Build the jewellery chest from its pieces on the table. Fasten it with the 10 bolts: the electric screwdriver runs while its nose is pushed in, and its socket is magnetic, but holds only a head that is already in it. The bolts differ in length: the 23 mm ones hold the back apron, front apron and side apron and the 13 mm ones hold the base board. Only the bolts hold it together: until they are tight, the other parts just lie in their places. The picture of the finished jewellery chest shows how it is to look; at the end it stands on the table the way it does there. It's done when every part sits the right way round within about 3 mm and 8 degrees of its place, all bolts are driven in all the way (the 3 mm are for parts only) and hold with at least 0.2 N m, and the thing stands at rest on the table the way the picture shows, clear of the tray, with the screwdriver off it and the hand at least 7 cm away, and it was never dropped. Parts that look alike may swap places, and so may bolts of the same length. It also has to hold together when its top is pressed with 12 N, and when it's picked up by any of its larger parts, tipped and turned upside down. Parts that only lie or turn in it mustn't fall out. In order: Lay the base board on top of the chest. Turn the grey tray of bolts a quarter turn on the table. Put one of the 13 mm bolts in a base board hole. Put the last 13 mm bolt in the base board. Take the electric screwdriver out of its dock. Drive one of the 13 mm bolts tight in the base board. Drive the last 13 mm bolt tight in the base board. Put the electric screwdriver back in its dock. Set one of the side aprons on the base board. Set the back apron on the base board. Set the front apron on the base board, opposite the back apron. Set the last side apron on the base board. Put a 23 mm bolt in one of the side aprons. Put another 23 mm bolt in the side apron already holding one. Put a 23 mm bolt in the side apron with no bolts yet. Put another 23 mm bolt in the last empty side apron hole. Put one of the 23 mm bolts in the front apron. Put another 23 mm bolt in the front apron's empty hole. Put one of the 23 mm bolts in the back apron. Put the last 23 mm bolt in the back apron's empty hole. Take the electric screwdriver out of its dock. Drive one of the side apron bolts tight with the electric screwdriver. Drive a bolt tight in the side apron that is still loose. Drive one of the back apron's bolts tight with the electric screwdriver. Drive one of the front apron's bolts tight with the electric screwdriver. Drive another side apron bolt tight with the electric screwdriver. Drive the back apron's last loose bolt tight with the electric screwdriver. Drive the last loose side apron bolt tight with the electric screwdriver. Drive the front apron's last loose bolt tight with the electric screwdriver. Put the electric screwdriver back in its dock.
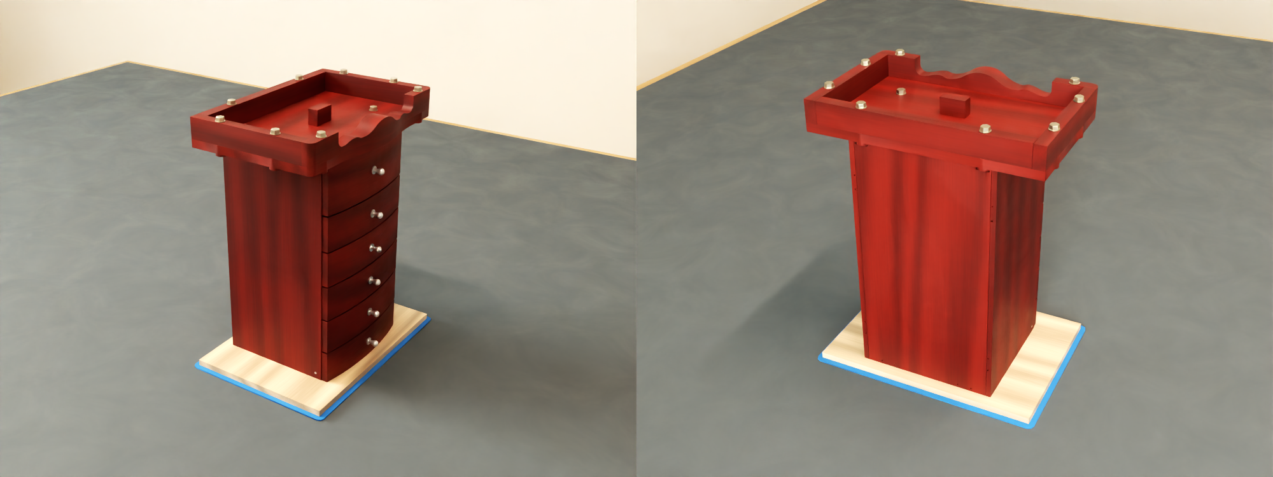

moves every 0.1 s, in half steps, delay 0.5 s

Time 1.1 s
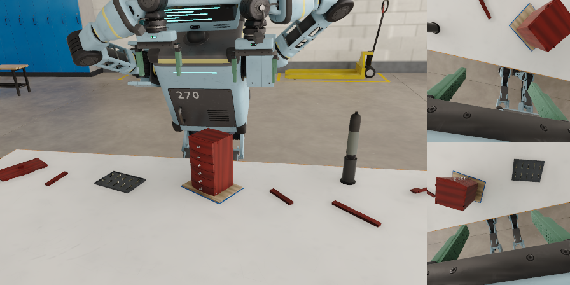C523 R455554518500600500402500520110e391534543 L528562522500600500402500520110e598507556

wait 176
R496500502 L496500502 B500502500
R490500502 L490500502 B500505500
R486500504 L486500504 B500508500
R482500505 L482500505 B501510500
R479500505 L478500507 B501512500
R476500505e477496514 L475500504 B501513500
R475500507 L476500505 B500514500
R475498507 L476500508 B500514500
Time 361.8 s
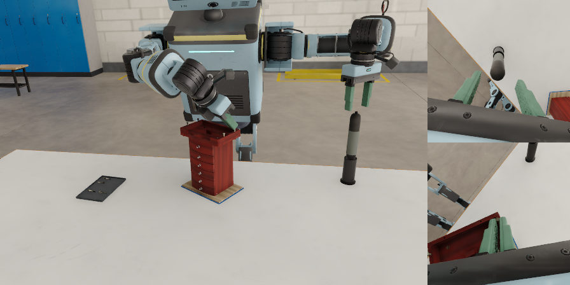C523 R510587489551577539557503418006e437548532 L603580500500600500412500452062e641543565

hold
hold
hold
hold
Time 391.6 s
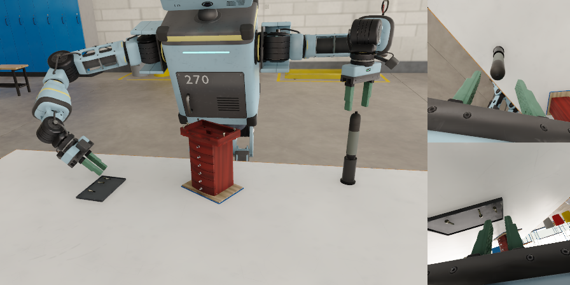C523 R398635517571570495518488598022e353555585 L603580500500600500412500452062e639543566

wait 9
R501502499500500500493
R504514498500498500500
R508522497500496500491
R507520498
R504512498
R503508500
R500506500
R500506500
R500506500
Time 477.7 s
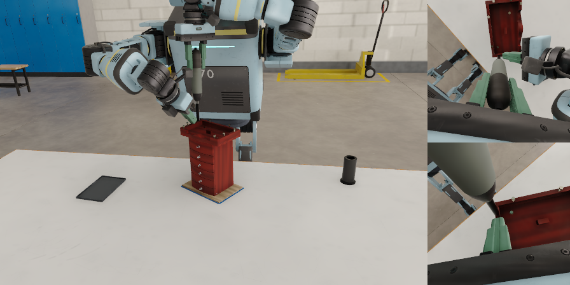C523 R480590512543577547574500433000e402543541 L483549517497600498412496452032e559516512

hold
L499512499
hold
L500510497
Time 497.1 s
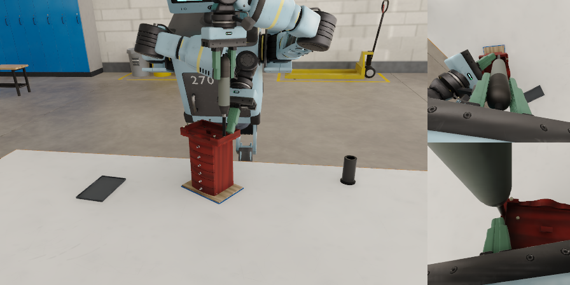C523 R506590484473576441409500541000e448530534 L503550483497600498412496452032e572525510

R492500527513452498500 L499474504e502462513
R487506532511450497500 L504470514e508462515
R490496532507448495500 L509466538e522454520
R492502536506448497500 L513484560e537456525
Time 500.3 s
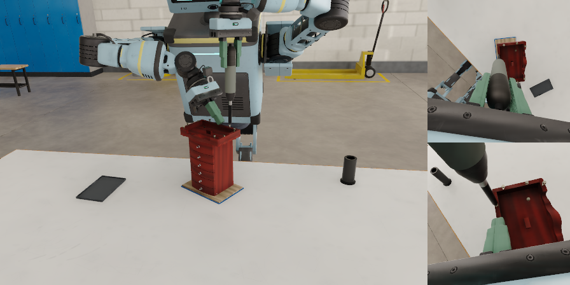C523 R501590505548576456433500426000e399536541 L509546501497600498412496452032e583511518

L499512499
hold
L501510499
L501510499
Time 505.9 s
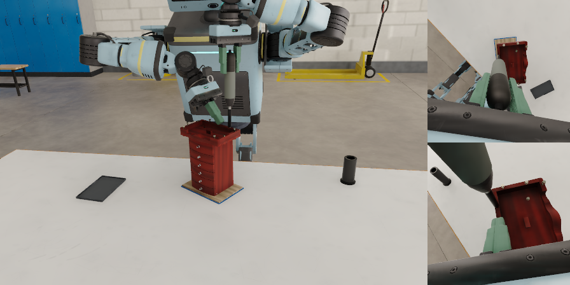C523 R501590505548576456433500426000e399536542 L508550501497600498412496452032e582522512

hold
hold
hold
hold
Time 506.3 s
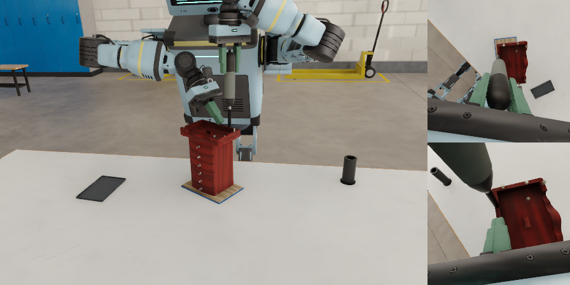C523 R501590505548576456433500426000e399537541 L508550501497600498412496452032e577533509

hold
hold
hold
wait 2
R501504499 L500508497
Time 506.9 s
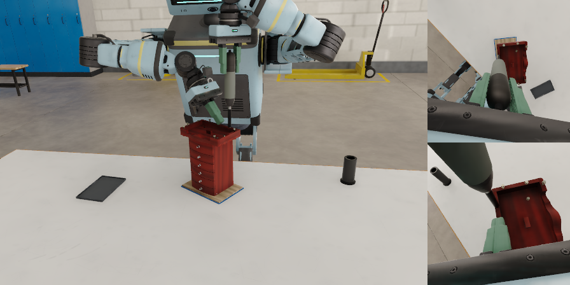C523 R501590505548576456433500426000e399537541 L508550501497600497412496452032e577533509

R501490499 L500496497e504486504
R498476496 L500482497e506466508
R485472489e486486509 L497470494e505454512
R468484482 L494464486e498452514
R454492461 L486468471e488452513
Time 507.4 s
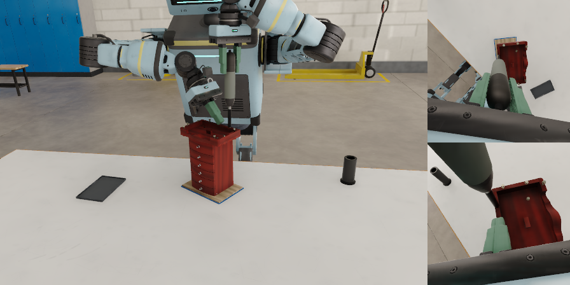C523 R501590505548576456433500426000e399537541 L508550501497600498412496452032e577533509

R446498441500500500500 L476478452e481452512
R446510435 L468496434e468454512
R456514441 L465502428e457458512
R474516460 L469498439e455468511
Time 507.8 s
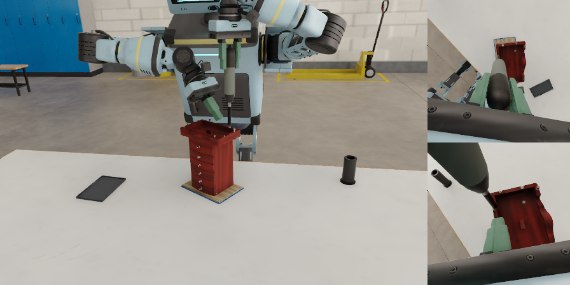C523 R499586503548577457433500426000e398534542 L508546499497600498412496452032e578526510

R489520482 L474496457
R497524494 L483506477
R499520499 L492516490
R499512501 L497518497
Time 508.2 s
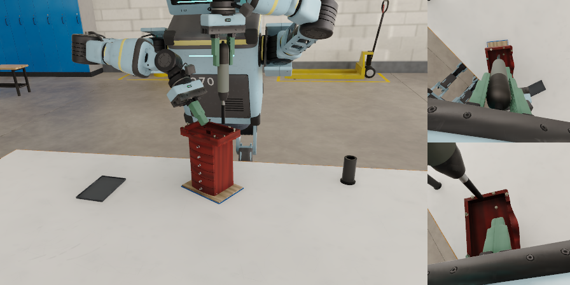C523 R487586491548577457433500426000e392535546 L502543488497600498412496452032e573516513

L500512500
L500506503
hold
L500498500
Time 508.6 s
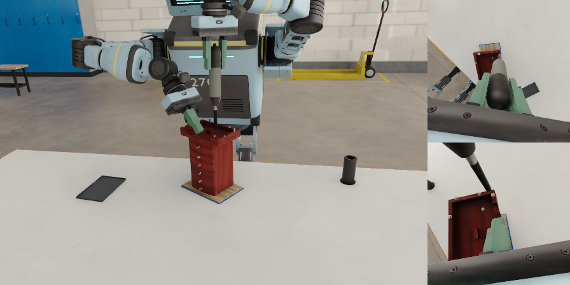C523 R485591487548577457433500426000e391539546 L497544480497600498412496452032e565513514

hold
hold
hold
hold
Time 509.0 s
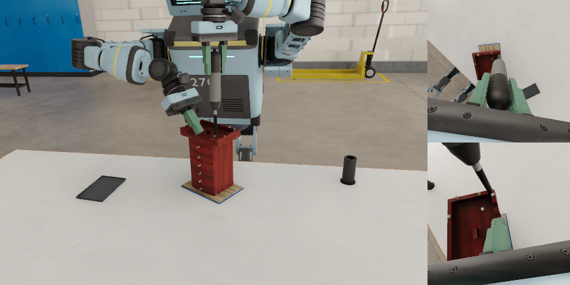C523 R485591487548576456433500426000e390539546 L497546480497600498412496452032e565514513

hold
hold
hold
hold
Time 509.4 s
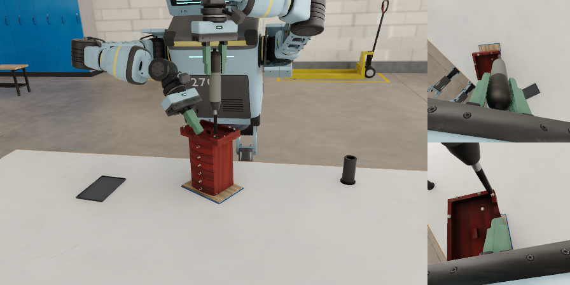C523 R485591487548576456433500426000e390539546 L497546480497600498412496452032e565514513

hold
L499500499
L497504500
L497508500
L499510499
L500510500
L500514500
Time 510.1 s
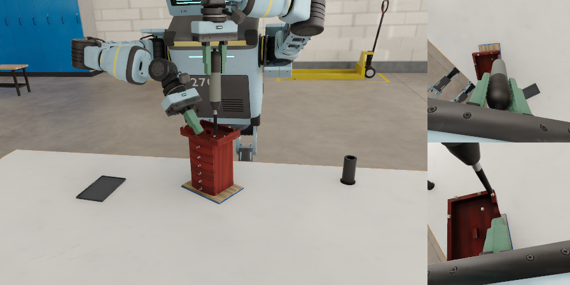C523 R485591487548576456433500426000e390539546 L497546480497600498412496452032e565514513

L500514497
hold
L500510497
L500512500
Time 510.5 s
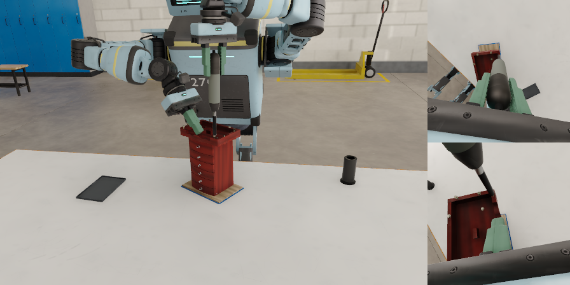C523 R485591487548576456433500426000e390539546 L497547480496600498412496452032e565515513

hold
L500512497
L500514497
hold
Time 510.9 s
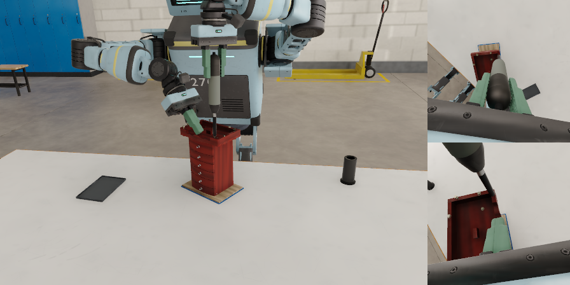C523 R485591487548576456433500426000e390539546 L497548480496600498412496452032e565515513

hold
hold
hold
hold
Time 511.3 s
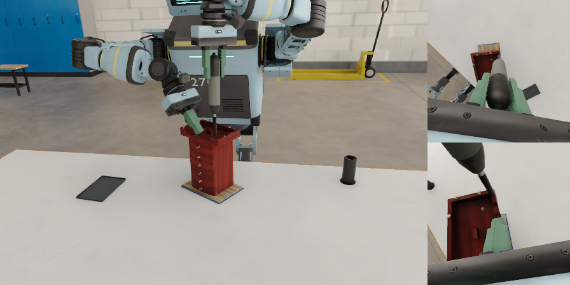C523 R485591487548576456433500426000e390539546 L497549480496600497412495452032e566516513

Le495544482
hold
L500514497
L497514497
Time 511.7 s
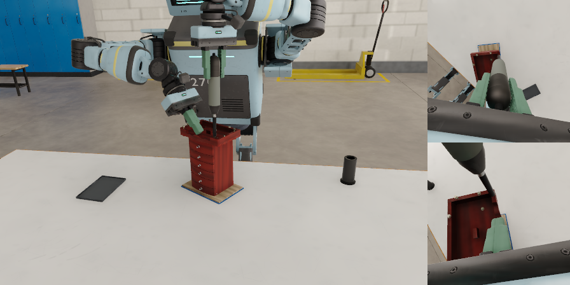C523 R485591487548576456433500426000e390539546 L497549480496600497412495452032e566516513

hold
hold
hold
hold
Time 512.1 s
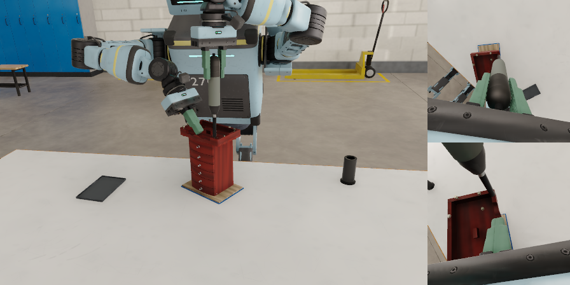C523 R485591487548576456433500426000e390539546 L497549480496600497412495452032e565520511

hold
L500514497
hold
hold
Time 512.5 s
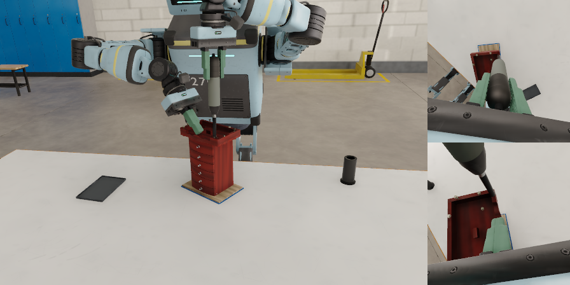C523 R485591487548576456433500426000e390539546 L496549480497600497412496452032e565521511

hold
hold
hold
hold
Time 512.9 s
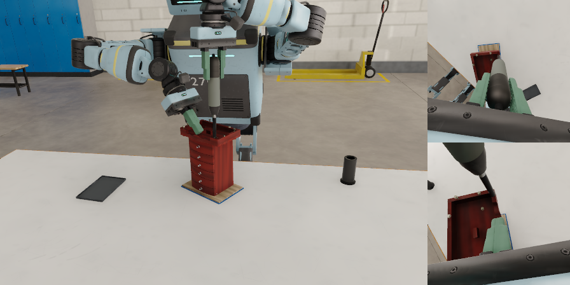C523 R485591487548576456433500426000e390539546 L497550480497600497412496452032e565521510

L500514497
hold
hold
hold
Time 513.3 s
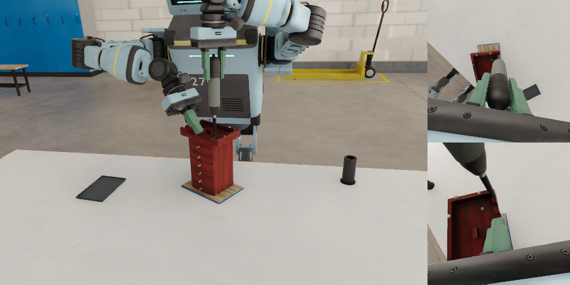C523 R485591487548576456433500426000e390539546 L497550480497600498412496452032e565521510

hold
hold
L500514497
hold
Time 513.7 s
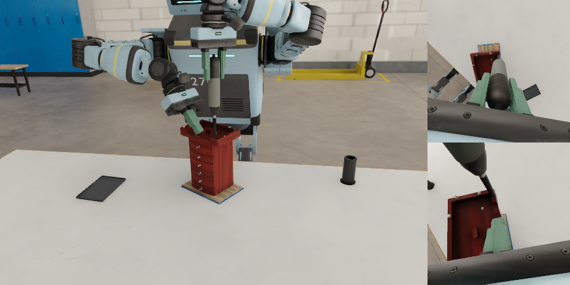C523 R485591487548576456433500426000e390539546 L497550480497600497412496452032e565521510

hold
hold
hold
hold
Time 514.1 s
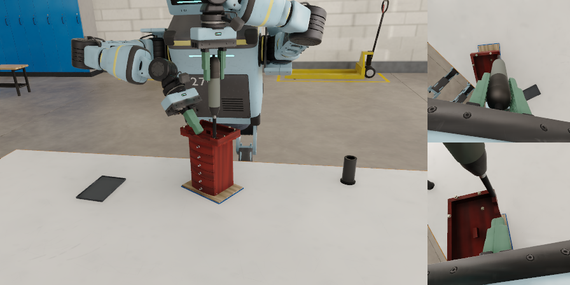C523 R485591487548576456433500426000e390539546 L497550480497600498412496452032e565521510

hold
hold
Le489548485
hold
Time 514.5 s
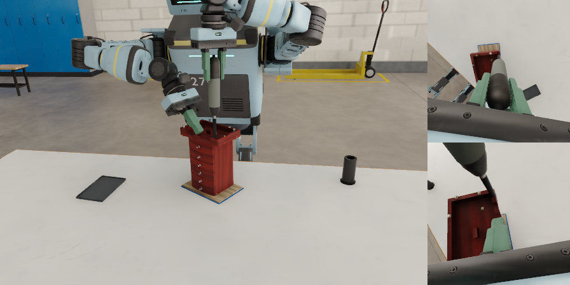C523 R485591487548576456433500426000e390539546 L497550480496600497412496452032e565521510

L500514497
hold
hold
hold
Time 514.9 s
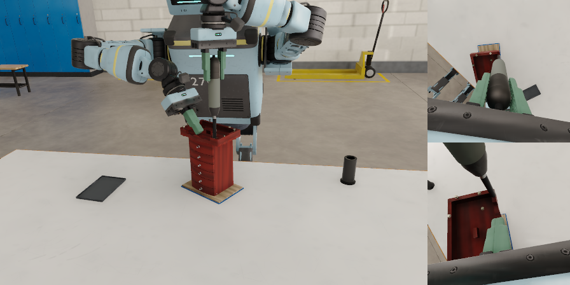C523 R485591487548576456433500426000e390539546 L497550480496600497413496451032e565521510

hold
hold
hold
hold
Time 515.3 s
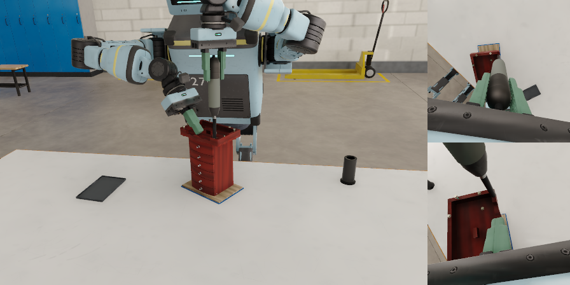C523 R485591487548576456433500426000e390539546 L497550480497600497412496452032e563526509

hold
hold
hold
hold
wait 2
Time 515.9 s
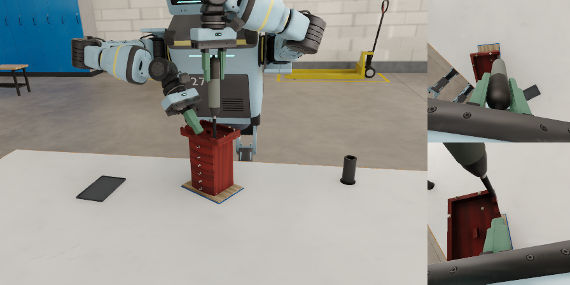C523 R485591487548576456433500426000e390539546 L497550480497600497412496452032e563526509

hold
hold
hold
hold
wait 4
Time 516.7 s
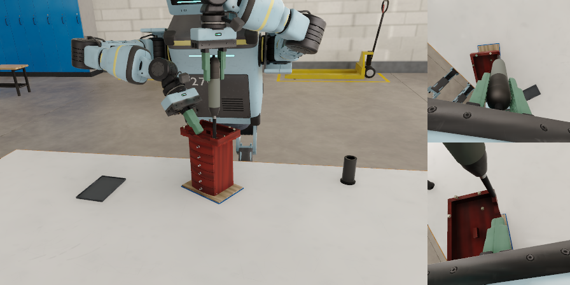C523 R485591487548576456433500426000e390539546 L497550480497600497412496452032e563526509

hold
hold
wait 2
R501504499 L498512496
R501494499 L500498497
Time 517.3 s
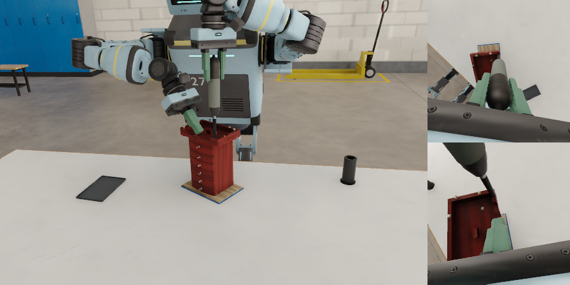C523 R485591487548576456433500426000e390539546 L497550480497600497412496452032e563526509

R499478501 L500482500e502476507
R489466509507504501500 L504472504e508462512
R474466520513510501514 L515462511e518456516
R452476535520518502508 L538474526e546462517
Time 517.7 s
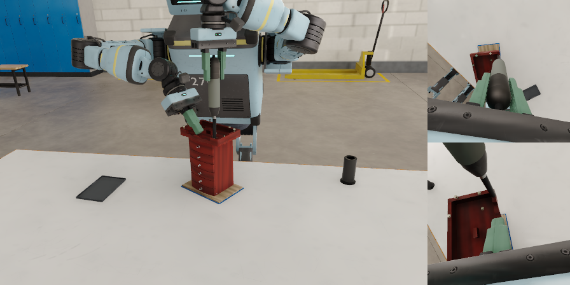C523 R485591487548576456433500426000e390539546 L497550480497600497412496452032e563526509

R434478543527526503507 L555484541e575464522
R425488548531530504500 L562494545e579468526
R419490545532530507505 L554494538e566476525
R415492547530532508500 L534502525
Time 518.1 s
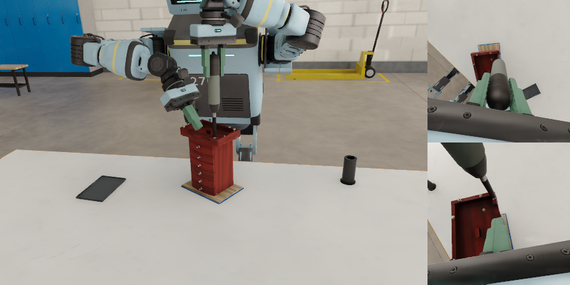C523 R484586487547577458432501427000e390536547 L497547480497600498412496452032e564522510

R413492548530534508504 L514508515
R412494550529534510500 L505512507
R412494550526534510505e467484548 L500512503
R411496551525536511500
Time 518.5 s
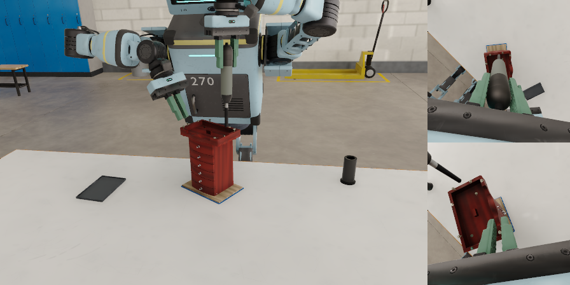C523 R470582496539585465420512442010e383531554 L507543487496600497412495452032e577514515

R412496553526536513504
R412500553525536514500
R412500550521536516503e476496548
R419502545519532515500
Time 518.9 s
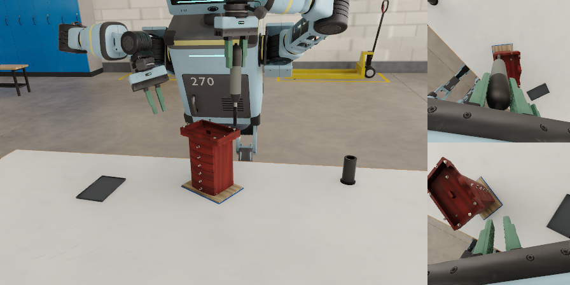C523 R451580507526594477407517467018e374528564 L512545491497600498412496452032e583514516

R431500540515528513500
R449498530510520509500
R467500519507512507500
R483500509
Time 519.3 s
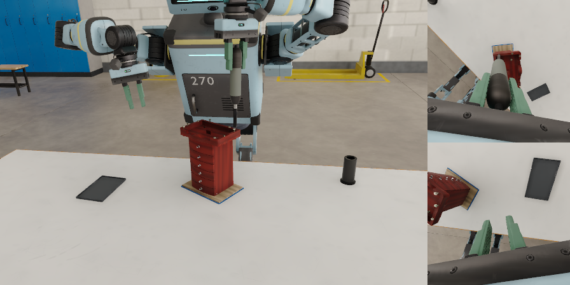C523 R432579518513599489401512496027e367526575 L512546492497600498412496452032e584514516

hold
hold
hold
hold
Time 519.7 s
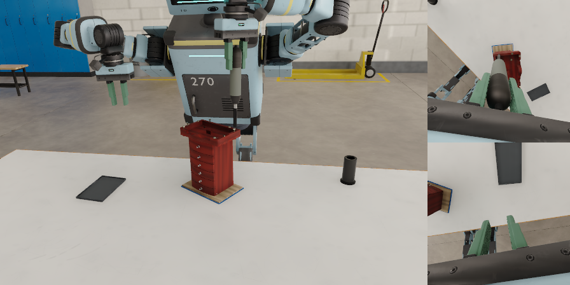C523 R417578527503600498402503517030e363527584 L512546492497600498412496452032e583514516

hold
hold
hold
hold
hold
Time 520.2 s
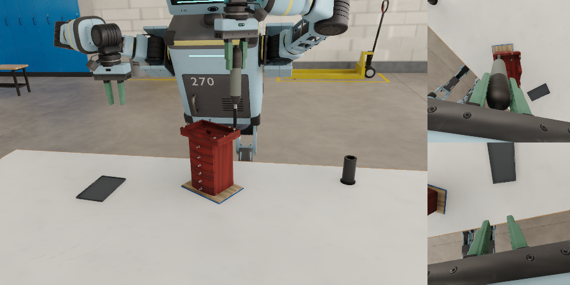C523 R415578528501600500402501519030e363527585 L512546492497600498412496452032e583514516

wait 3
L500502500
L500506500
L499510499
L499512499
L500514500
L500512500
L501510499
L501510499
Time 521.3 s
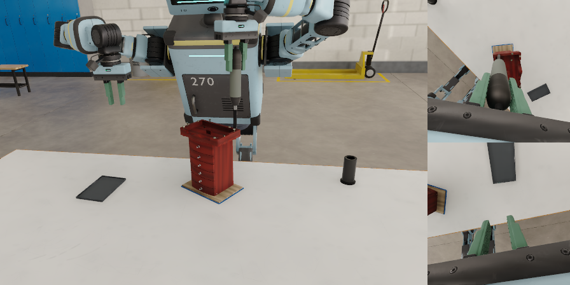C523 R415578528501600500402501519030e363527585 L512547492497600498412496452032e584515516

hold
L500510500
L501512499
R500500497 L501512499
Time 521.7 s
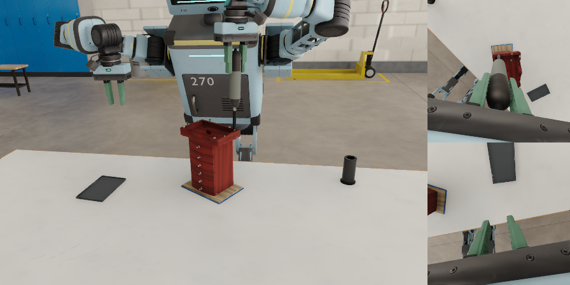C523 R415578528501600500402501519030e363527585 L512548492496600497412495452032e584516516

L501512499
hold
hold
hold
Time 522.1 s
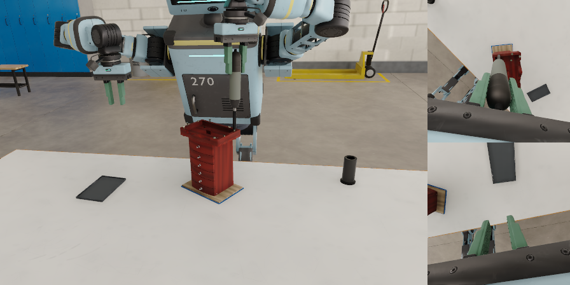C523 R415578528501600500402501519030e363527585 L512549492496600497412495452032e584516516

hold
hold
Le487566472
hold
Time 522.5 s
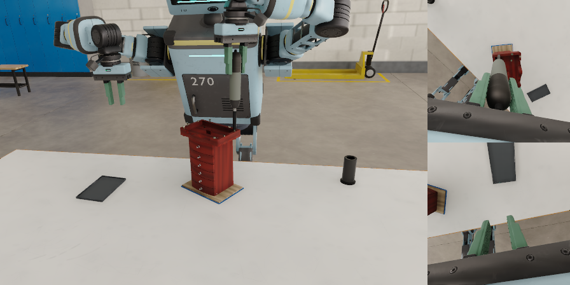C523 R415578528501600500402501519030e363527584 L512549492496600497412495452032e584516516

L500514497
L499512499
L499510499
hold
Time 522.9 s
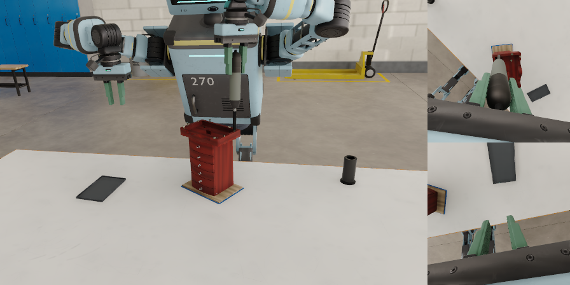C523 R415578528501600500402501519030e363527584 L512549492496600497412495452032e584516516

L500510497
hold
L499512499
hold
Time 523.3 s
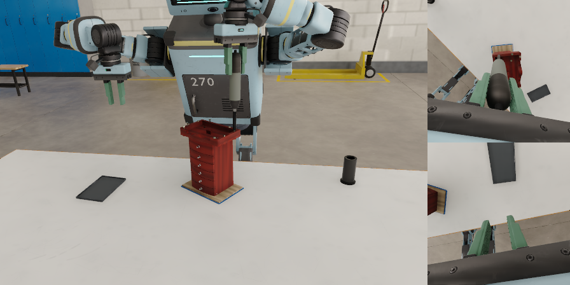C523 R415578528501600500402501519030e363527584 L511549492496600497412495452032e582524512

hold
hold
hold
L501510499
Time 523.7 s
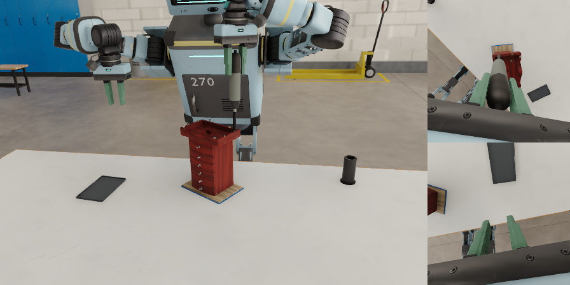C523 R415578528501600500402501519030e363528584 L511549491496600498412496452032e582524512

hold
L500512497
hold
hold
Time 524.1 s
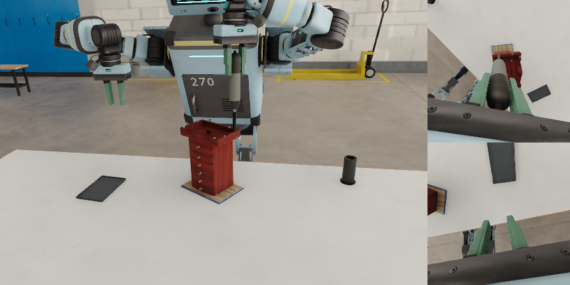C523 R415578528501600500402501519030e363528584 L511550491497600498412496452032e582524512

hold
hold
hold
hold
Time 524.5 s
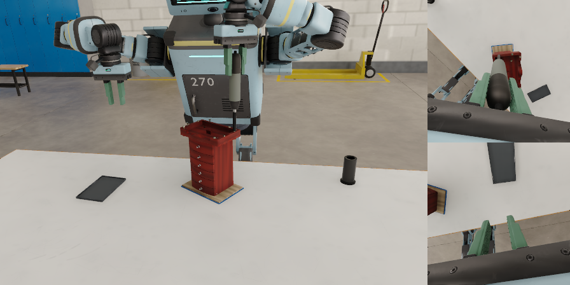C523 R415578528501600500402501519030e363528584 L511550491496600498412496452032e582524512

hold
L500512500
hold
hold
